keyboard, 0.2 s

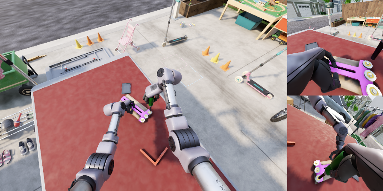R 49 664 372, 0 100 -4, -99 0 -12, 20, tips 15 32 124, 22 67 126, 5 67 125, -12 43 56, -28 40 51. L -79 829 390, 49 86 -12, -10 -9 -99, 5, tips 16 -32 108, 22 -61 110, 5 -44 74, -11 -40 66, -27 -38 59. Base. Head 0 58. Camera 1627, 0 85 53, 100 0 0

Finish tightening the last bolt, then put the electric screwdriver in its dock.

R> x15 middle 0 0 1
